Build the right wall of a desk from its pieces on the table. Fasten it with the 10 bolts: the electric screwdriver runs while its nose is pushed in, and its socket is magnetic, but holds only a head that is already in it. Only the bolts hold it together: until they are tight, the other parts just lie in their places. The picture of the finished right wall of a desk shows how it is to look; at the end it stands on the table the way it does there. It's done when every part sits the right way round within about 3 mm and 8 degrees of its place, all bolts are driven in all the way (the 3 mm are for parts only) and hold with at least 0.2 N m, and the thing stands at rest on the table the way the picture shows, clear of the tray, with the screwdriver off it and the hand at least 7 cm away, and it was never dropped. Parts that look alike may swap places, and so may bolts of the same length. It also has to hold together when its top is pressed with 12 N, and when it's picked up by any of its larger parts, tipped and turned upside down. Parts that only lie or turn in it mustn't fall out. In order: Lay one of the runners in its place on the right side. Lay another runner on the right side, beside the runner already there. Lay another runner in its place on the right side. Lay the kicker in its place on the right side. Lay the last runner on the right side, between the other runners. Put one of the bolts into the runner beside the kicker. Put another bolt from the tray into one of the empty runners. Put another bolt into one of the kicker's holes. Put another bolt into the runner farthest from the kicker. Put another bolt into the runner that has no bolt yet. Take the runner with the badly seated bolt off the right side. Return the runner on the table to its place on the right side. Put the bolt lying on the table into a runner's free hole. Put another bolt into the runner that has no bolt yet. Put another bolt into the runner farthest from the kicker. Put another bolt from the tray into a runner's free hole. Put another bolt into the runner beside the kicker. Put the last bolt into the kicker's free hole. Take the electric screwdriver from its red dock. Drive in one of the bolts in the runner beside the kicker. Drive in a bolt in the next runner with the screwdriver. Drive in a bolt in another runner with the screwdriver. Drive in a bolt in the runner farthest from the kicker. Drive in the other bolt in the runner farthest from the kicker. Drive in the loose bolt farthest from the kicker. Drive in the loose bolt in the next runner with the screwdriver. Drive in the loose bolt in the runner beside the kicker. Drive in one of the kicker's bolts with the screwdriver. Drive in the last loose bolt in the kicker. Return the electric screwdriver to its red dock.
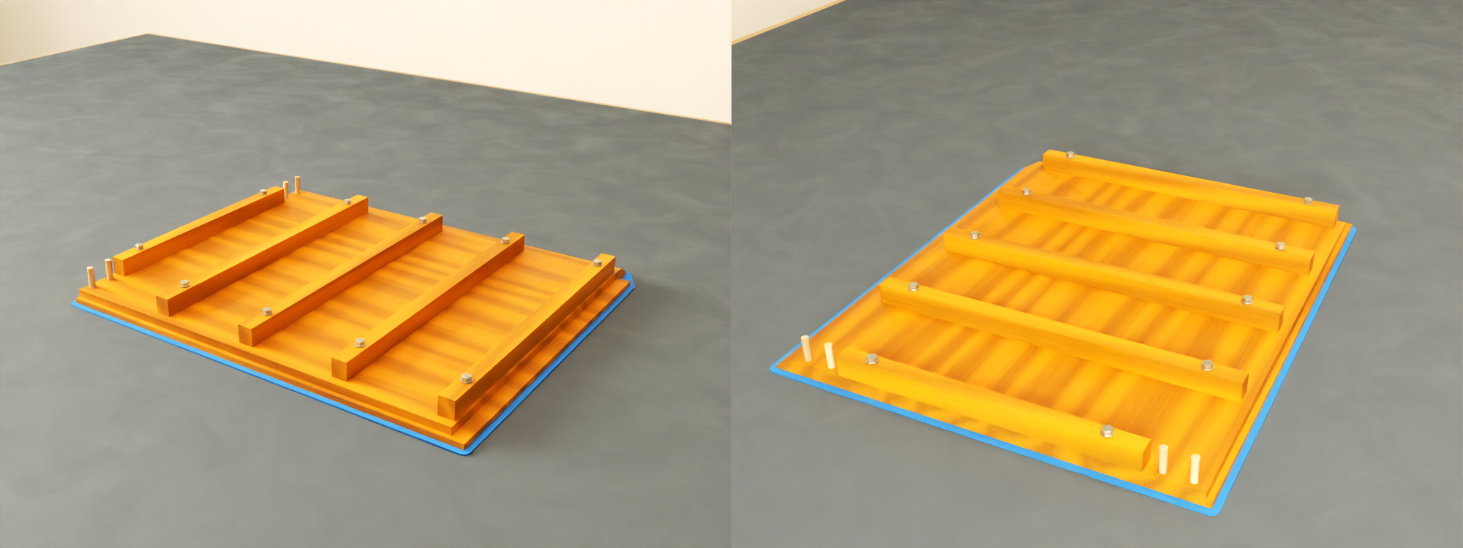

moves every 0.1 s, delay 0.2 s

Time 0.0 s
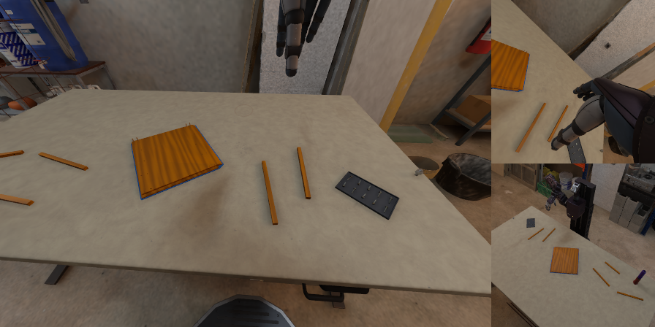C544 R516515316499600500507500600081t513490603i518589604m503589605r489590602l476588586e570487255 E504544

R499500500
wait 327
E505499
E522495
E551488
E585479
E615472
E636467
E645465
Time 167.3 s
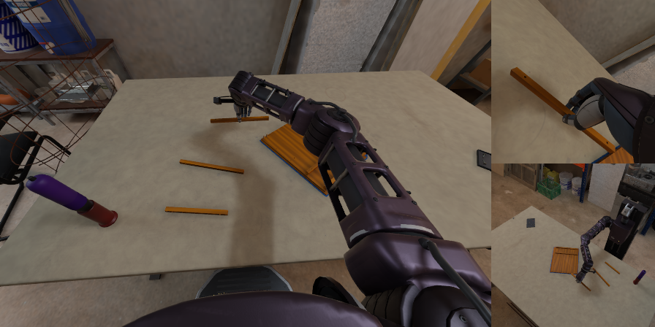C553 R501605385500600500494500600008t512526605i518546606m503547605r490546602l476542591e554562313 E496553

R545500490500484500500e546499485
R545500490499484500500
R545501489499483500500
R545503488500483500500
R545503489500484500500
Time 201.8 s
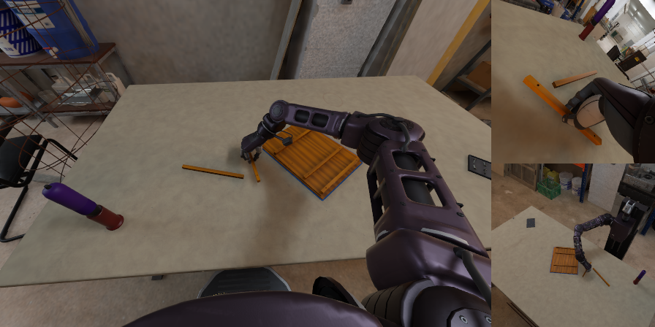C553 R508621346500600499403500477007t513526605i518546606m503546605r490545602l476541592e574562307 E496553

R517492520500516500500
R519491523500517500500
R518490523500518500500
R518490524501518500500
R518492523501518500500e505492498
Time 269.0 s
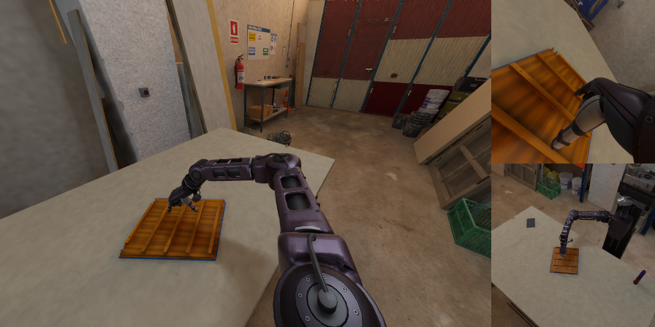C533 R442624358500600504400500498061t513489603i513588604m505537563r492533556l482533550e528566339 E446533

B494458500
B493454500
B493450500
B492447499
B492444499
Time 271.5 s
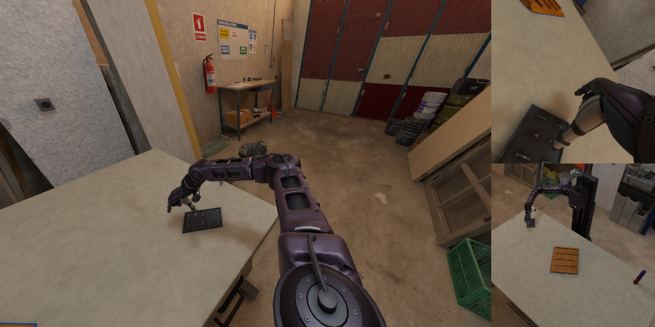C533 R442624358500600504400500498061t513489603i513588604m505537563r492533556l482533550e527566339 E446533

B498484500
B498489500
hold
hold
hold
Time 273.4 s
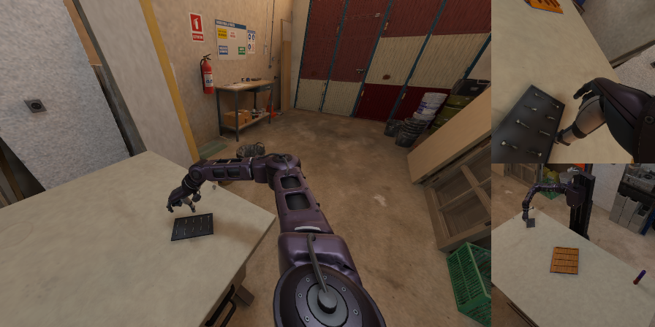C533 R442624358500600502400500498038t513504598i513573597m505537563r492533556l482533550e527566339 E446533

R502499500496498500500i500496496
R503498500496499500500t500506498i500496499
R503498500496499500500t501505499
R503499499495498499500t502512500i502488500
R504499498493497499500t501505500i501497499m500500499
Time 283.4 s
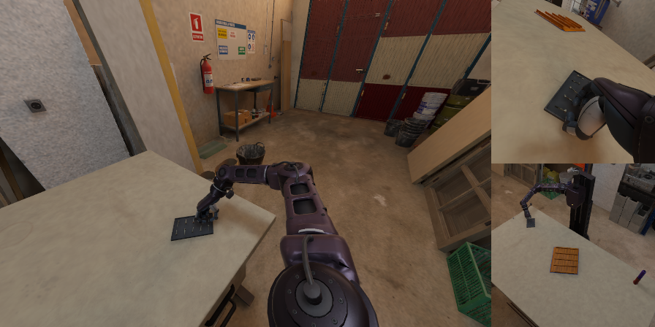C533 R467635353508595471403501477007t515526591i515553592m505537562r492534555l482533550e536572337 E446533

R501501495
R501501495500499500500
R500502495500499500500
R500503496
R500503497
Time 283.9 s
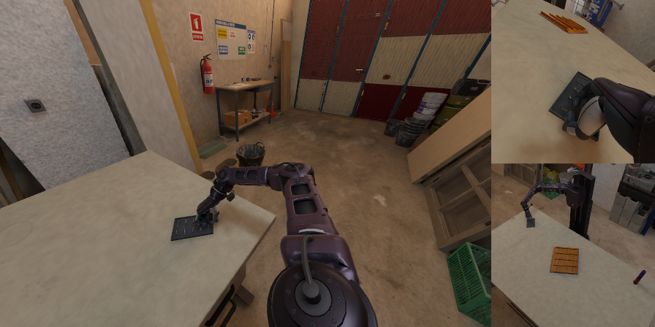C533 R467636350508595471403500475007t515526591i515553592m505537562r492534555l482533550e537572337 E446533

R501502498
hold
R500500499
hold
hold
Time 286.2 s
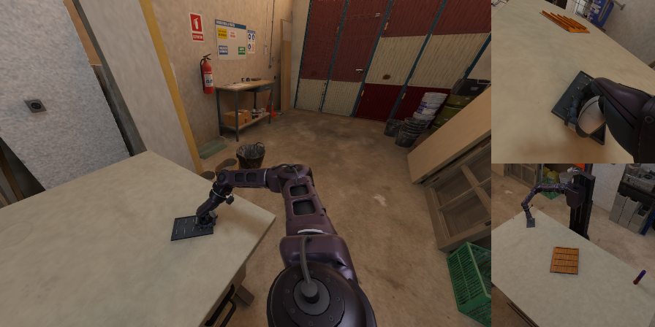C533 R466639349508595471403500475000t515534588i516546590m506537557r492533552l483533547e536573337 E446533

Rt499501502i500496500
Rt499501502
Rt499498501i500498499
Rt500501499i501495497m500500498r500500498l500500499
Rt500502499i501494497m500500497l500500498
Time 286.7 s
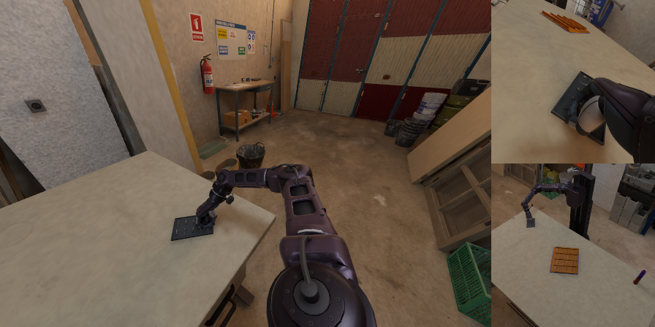C533 R466638350508595471403500475000t515536589i516545592m506537562r492534555l482533550e536573337 E446533

Rt500503499r500500497
R500501499i501495497m500500497l501500498e505531491
R500500499r500500498l501500498
R503499501t500503499i501496498m500500497r500500498
R502496500500500500500t500502499i501497498r500500498l500500498
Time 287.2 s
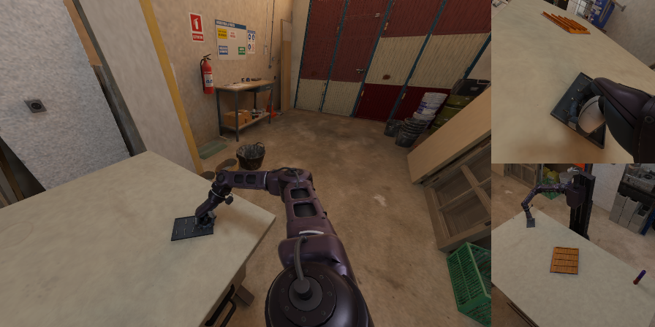C533 R466639349508595471403500474000t515535589i516543591m506537558r492533552l483533547e537580335 E446533

R499493498m500500497r500501498
R499492499t500502499l500501499
R500490500m500500499
R500491500r500501499
R500495499m500500501
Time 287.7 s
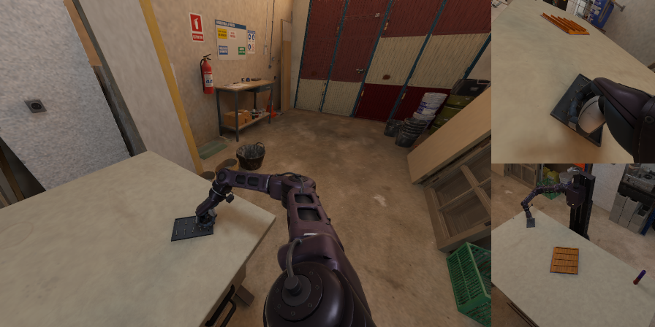C533 R466636349508595470403500474000t515535589i517543591m506537555r492534550l482534545e538580335 E446533

hold
Rr499500500
hold
Rt500502500i500497499
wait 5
R500502499
R500506499
R500509499
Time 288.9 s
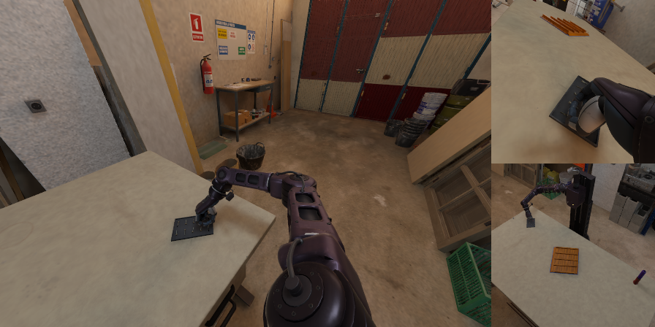C533 R466635349508595470403500474000t515535590i516543592m506537556r491535549l482534545e538580335 E446533

R501509500
R501506500
R500503499
hold
hold
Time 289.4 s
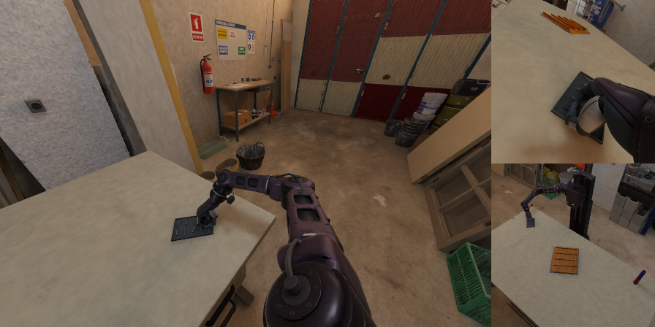C533 R466639350508595470403500474000t515535590i516543592m506537556r491535549l482534545e537582334 E446533

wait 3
Rr500500501
Rt500500499i500499498m500500502l500500501
Rt500495500i500505499m500500504r500500502l500500502
Rt500492501i499509500r501498503l500500503
R499500499t500492501m499501503r501498503
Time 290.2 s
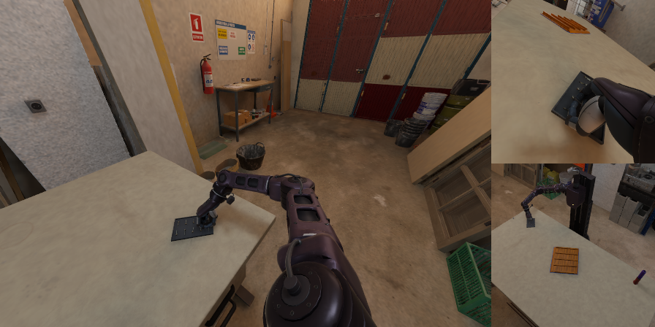C533 R466639349508595470403500474000t515534589i516545591m506537557r491535550l482534546e537582334 E446533

Rm499500503r500499503
Rr500501503l500499502
hold
hold
hold
hold
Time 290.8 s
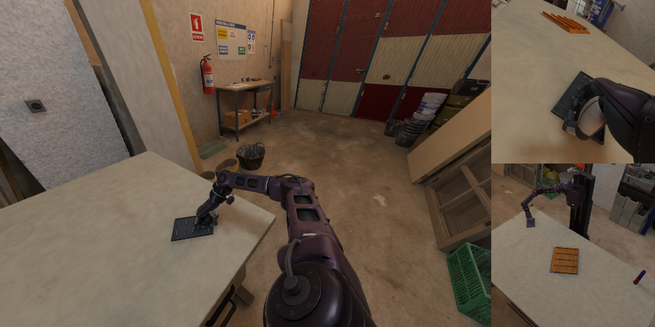C533 R466639349508595470403500474006t515526590i515552592m505537562r492534556l482533550e537582334 E446533

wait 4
R499498501
R499497503
R498495504
R498494505
R498493506
R499494506
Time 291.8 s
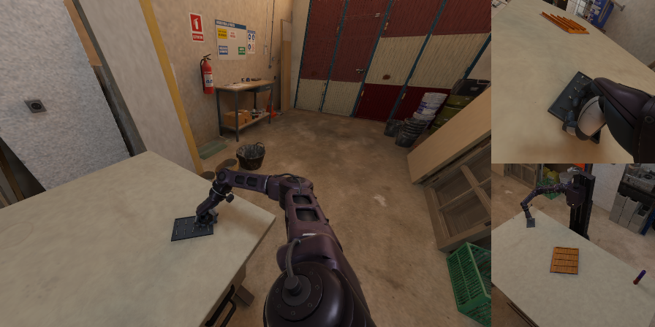C533 R466637351508595470403500474006t515526590i515552592m505537562r492534556l482533550e536582335 E446533

R499496504
R499497502
hold
hold
hold
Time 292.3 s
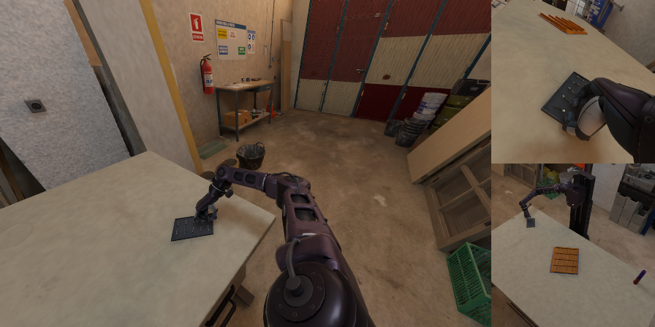C533 R465635354508595470403500474006t515526590i515552592m505537562r492534556l482533550e534581335 E446533

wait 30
R500500498
R500500497
R500501496500499499500
R501501495500498499500
R501501495500498499500
R501502494500498499500
R501502494500498500500
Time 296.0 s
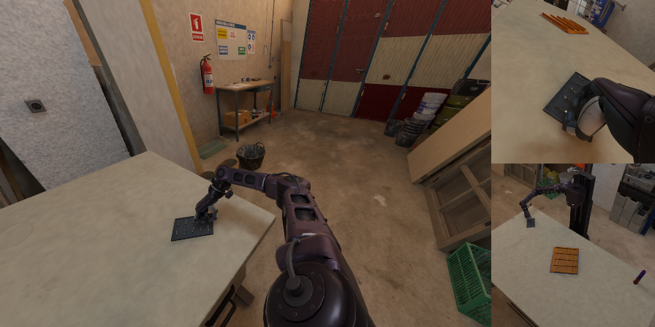C533 R466636352509595470404501472006t515526590i515552592m505537562r492534556l482533550e535581335 E446533

R501502495500498500500
R501501496500498499500
R501502495500498499500
R501502496
R500503497
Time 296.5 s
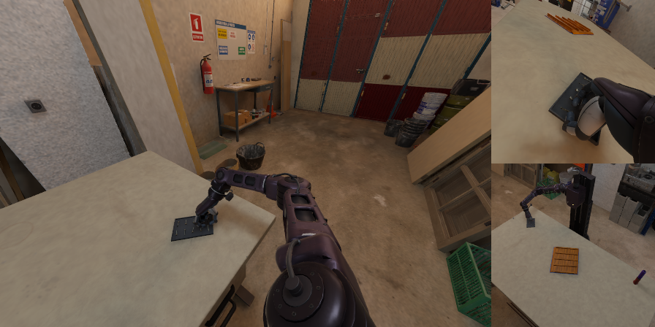C533 R466637350511595471405502469006t515526590i515552592m505537562r492534556l482533550e535582335 E446533

R500502498
R500502499
hold
hold
hold
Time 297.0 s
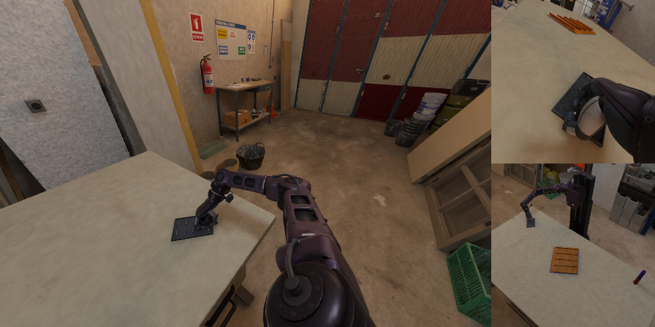C533 R466639349512595471405502468006t515526590i515552592m505537562r492534556l482533550e535582335 E446533

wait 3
R500500499
hold
R500501499
hold
R500501499
Rt500502500i500498499
Rt500504499i501496498m500500499r500500498l501500499
Rt500506498i501495497m500500497l501500498
Rr500500497
Rt500503499i500497499m501500497l500500498
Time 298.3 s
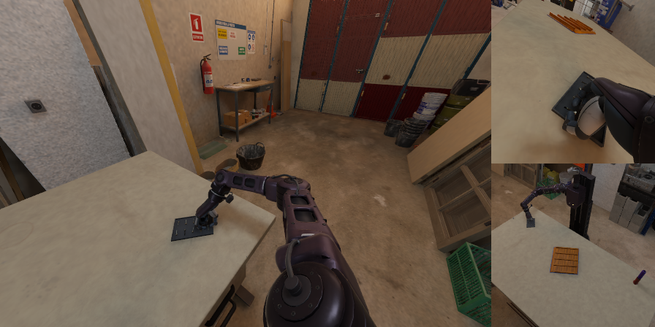C533 R466639349511595471405502468002t515529590i516550591m505537561r492534555l482533549e535583335 E446533

Rm501500497r500500498l500500498
R500500499t500501500r499500498
R500501499t499497502i499503502m500500505r500500502l500500503
Rr500500504
R500501499i499503502
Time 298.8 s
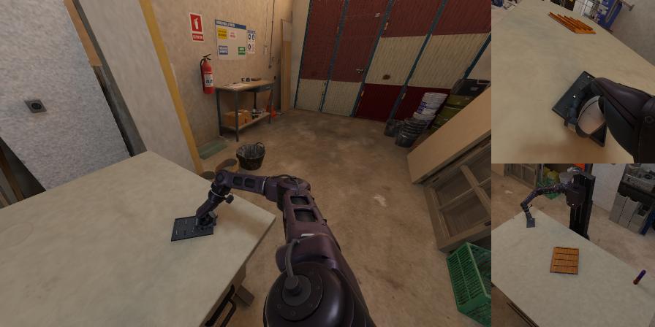C533 R467640349512595471405502468000t515533588i516546589m506537557r492534552l482533546e535583335 E446533

R500501499t499503502i500496501
hold
hold
Rt500503501i501496500
R500501499t500500499i500498498m500500499
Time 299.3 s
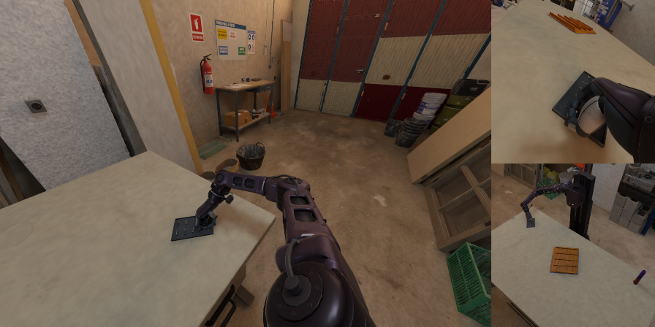C533 R466640349512595471405502468000t515534590i516546592m506537563r492534556l482533550e535583335 E446533

Rt500502498i501496497m500500497r500500498l500500498
hold
Rt501504498i501496498m500500497r500500497
Ri501495498m500500497l501500498
Rt500504498r500500498
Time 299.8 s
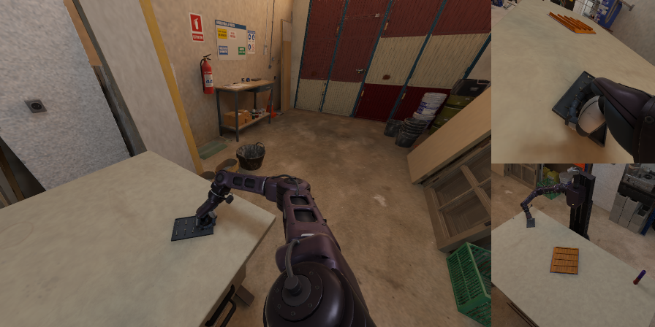C533 R466640349512595471405502468000t515534590i516545591m506537560r492534554l482533548e535583335 E446533

R500499499i500496499m500500497r500500498l501500498
R500498499t500503499r500500498l500500498
R500494499m500500498r500500498
R500491499i501497498
R500490499r499501499l500501499
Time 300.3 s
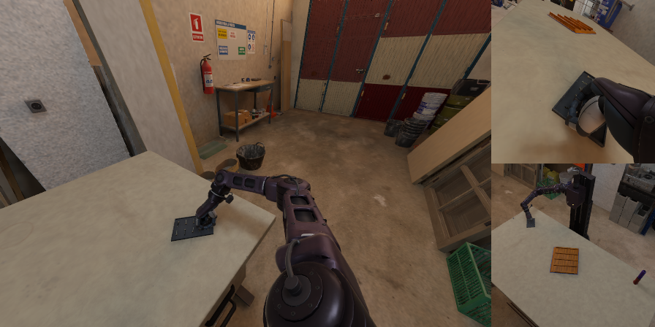C533 R466639349512595471405502468000t514534590i516545592m506537556r492534551l482533546e535582335 E446533

R500491499
R500494500
Rr500501500
R500499499
Rm500500501
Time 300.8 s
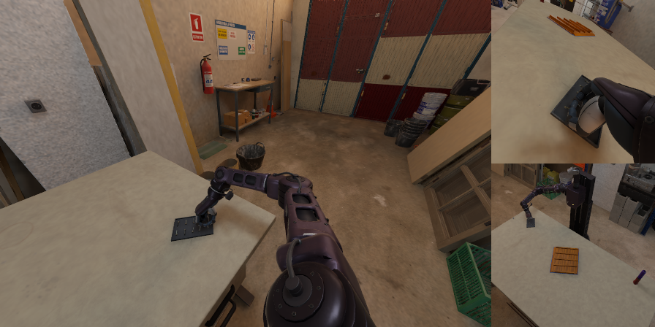C533 R467635349512595471405502468000t515534590i516545592m506537555r492535550l482534545e536581335 E446533

Ri500498499
Rl500500501
hold
hold
hold
hold
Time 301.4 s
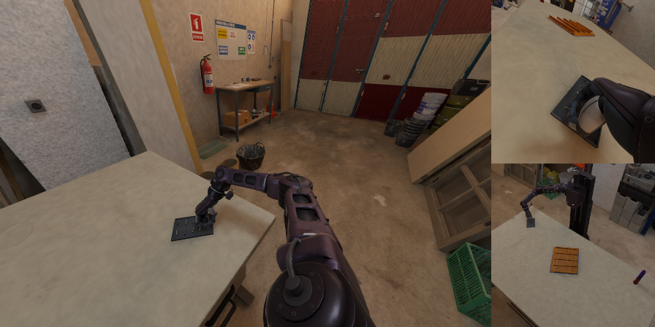C533 R467635349512595471405502468000t514534590i516545592m506537556r492535550l482534545e536581335 E446533

hold
Rt501503498
hold
hold
hold
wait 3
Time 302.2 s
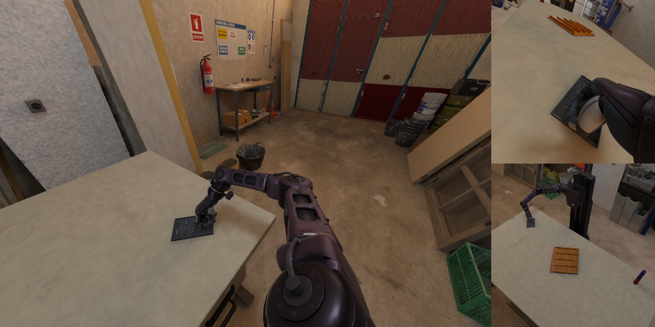C533 R467635349512595471405502468000t515534590i516545592m506537556r492535550l482534545e536581335 E446533

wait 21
Rt501503499
hold
R500498499
R499495499
R499491500
R498485501502500500500
R496481502503501501500
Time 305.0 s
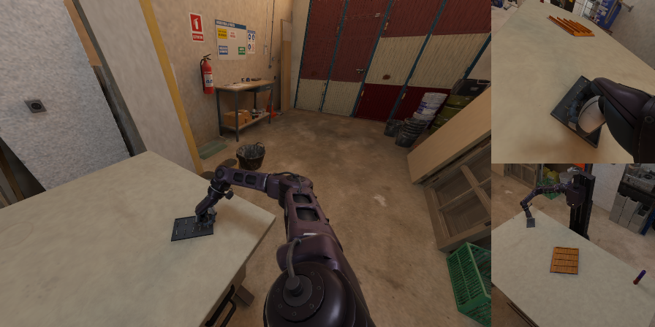C533 R466634349512595471405502468000t515534590i516545592m506537556r492535550l482534545e536580335 E446533

R493482504505504502500
R490484507508506503500
R486488509512507503500
R483491511514508503500
R482492512515509503500
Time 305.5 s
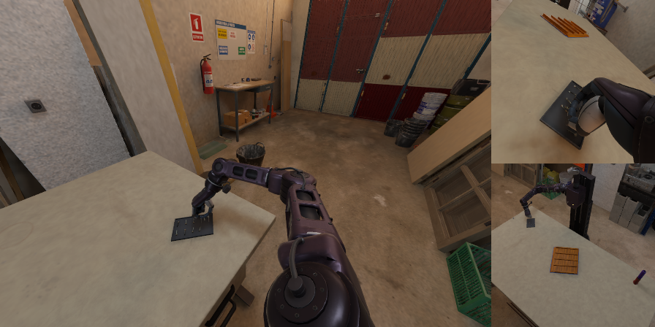C533 R463625353507598480403502475000t515534590i516545592m506537556r492535550l482534545e538577336 E446533

R483492513515509503500
R482492513516509503500
R481493512516509502500
R482495512516509502500
R483496514516510502500
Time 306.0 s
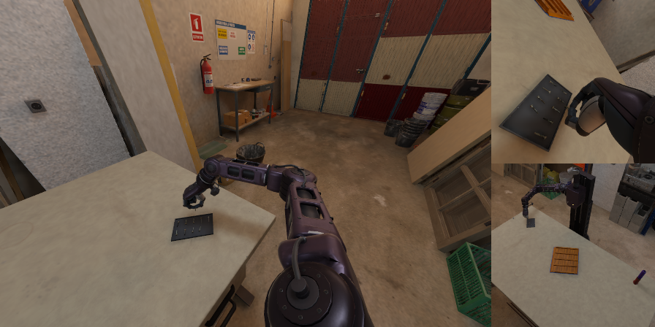C533 R452621362502599510400502493000t515534590i516545592m506537556r492535550l482534545e536576336 E446533

R485497513515510501500
R486498511514509500500
R488499509513508500500
R490499507511506500500
R493499504508504500500e493500501
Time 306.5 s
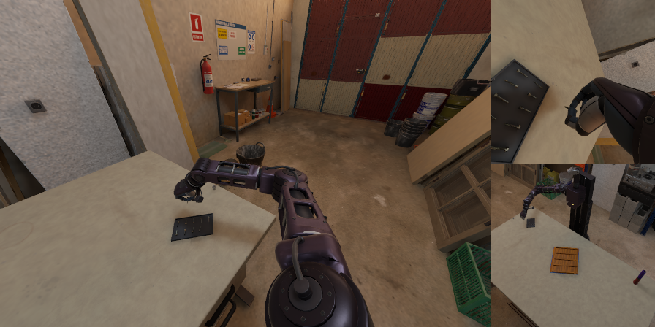C533 R444620370504593536401500511000t515535590i516545592m506537556r492535550l482534545e530577337 E446533

R496499503505503500500
R498499501
R499499499501500500500
hold
hold
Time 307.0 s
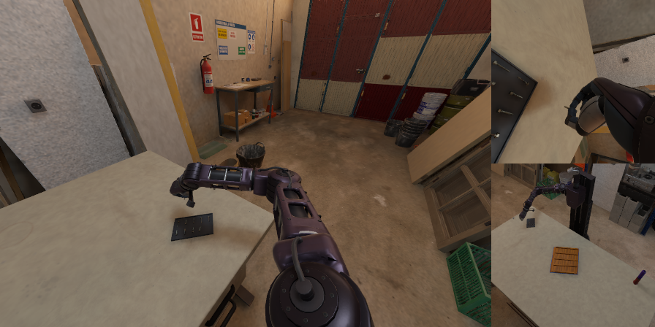C533 R442619372506590543401499515000t515535590i516545592m506537556r492535550l482534545e528577337 E446533

hold
B500502503
B501506511
B501512523
B501517534
B502523545
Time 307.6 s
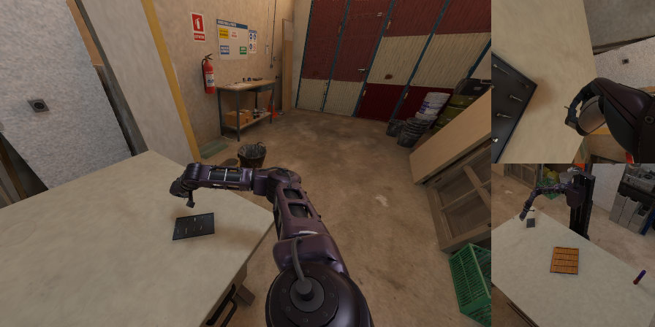C533 R442619372506590543401499515000t515535590i516545592m506537556r492535550l482534545e525577336 E446533

B502528553
B502532561
B502535569
B502538574
B502540577
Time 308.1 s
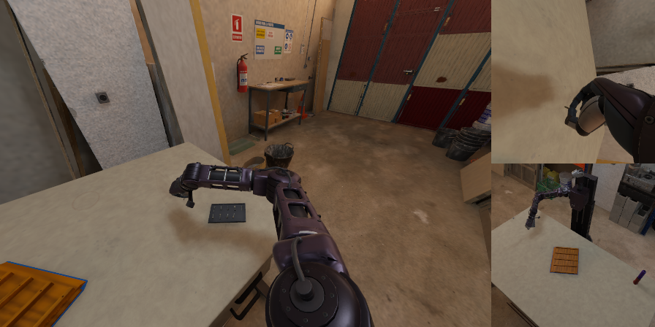C533 R442619372506590543401499515000t515535590i516545592m506537556r492535550l482534545e523577336 E446533

B502541578
B502541579
B502540578
B502538574
B502536569
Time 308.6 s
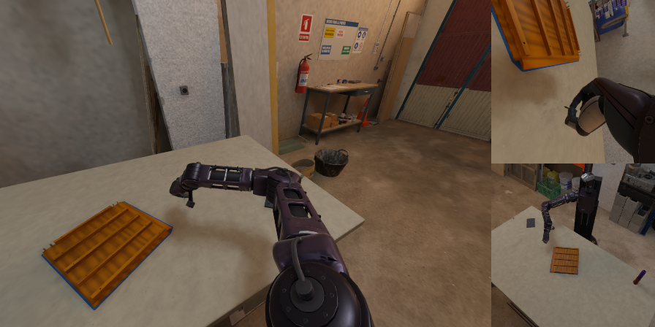C533 R442619372506590543401499515000t515535590i516545592m506537556r492535550l482534545e523577336 E446533

B502532561
B502528554
B501523545
B501517534
B501512523
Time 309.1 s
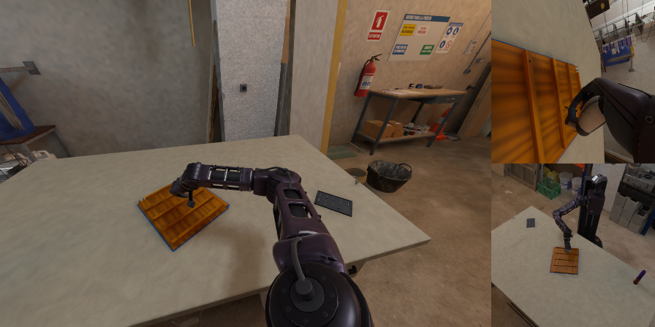C533 R442619372506590543401499515000t515535590i516545592m506537556r492535550l482534545e526577337 E446533

B501506512
hold
hold
hold
hold
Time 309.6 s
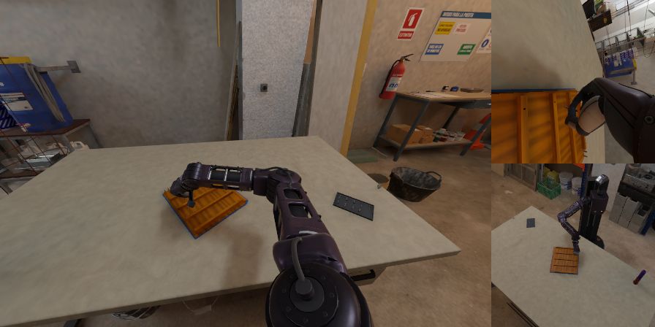C533 R442619372506590543401499515000t515535590i516545592m506537556r492535550l482534545e528577337 E446533

hold
hold
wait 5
R499499500501501500500
R498499501502502500500
R496499503505503499500
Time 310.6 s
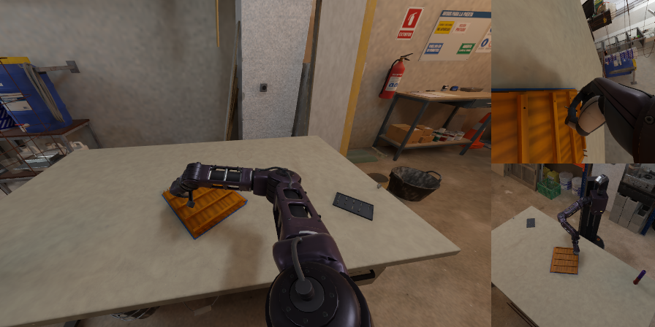C533 R442619372506590543401499516000t515535590i516545592m506537556r492535550l482534545e527578337 E446533

R493500505508504499500
R490500507510506499500
R488499509512508498500
R487499511513510497500
R487500510514510496500
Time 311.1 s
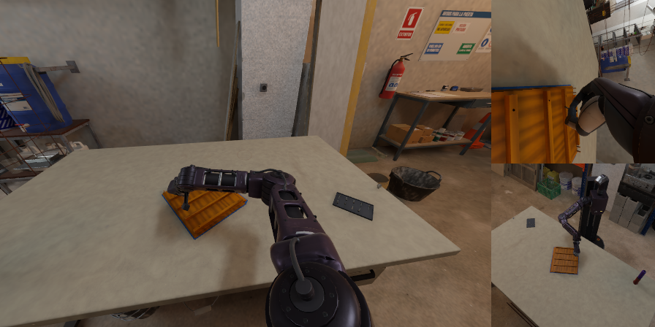C533 R438619376513582555403498525000t515535590i516545592m506537556r492535550l482534545e521580337 E446533

R486500509515510496500
R485501509515509495500
R484502509514509495500
R484503509514510495500
R485504508514509494500
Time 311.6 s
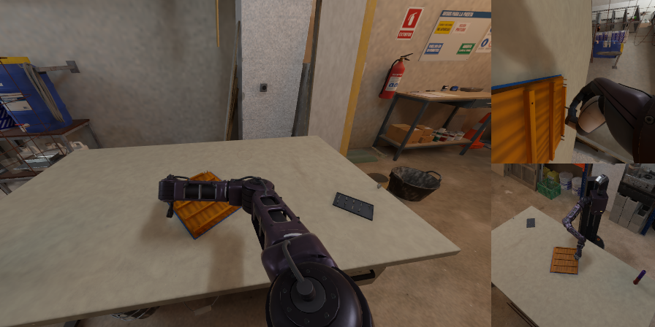C533 R432619382528567569408498540000t515535590i516545592m506537556r492535550l482534545e505585333 E446533

R485505508513509493500
R487505507511508494500
R489504505509506495500
R493504503507504497500
R497503501504502498500
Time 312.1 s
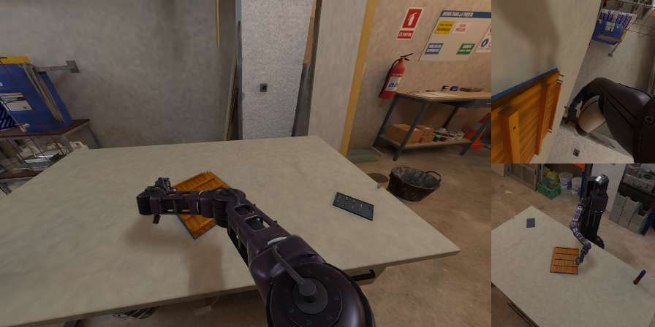C533 R425621387547546575416497554000t515535590i516545592m506537556r492535550l482534545e487588326 E446533

R500503499
hold
hold
hold
hold
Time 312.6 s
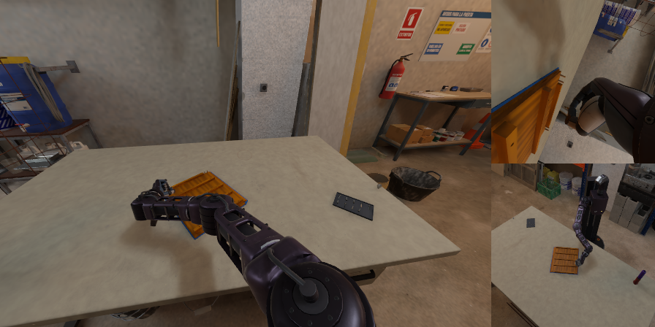C533 R424623388550541576417497556000t515535590i516545592m506537556r492535550l482534545e484588324 E446533

hold
hold
hold
hold
hold
hold
hold
hold
hold
hold
R500499499
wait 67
R501501499501500502500
R501504499501500503500
R501504500500500503500
R500502499500500503500
hold
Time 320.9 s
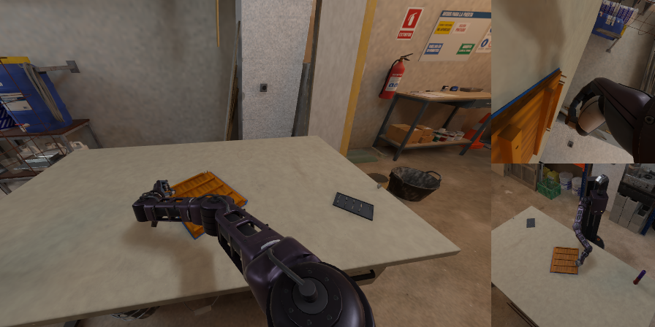C533 R424624389548543576417494556000t515535590i516545592m506537556r492535550l482534545e485589323 E446533

hold
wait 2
Re500504498
hold
R501500499
hold
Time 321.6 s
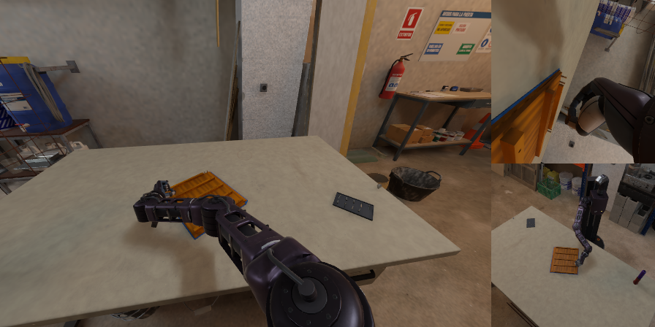C533 R424625388548543576417492556000t515535590i516545592m506537556r492535550l482534545e485591323 E446533

hold
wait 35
Rt500502498
hold
hold
hold
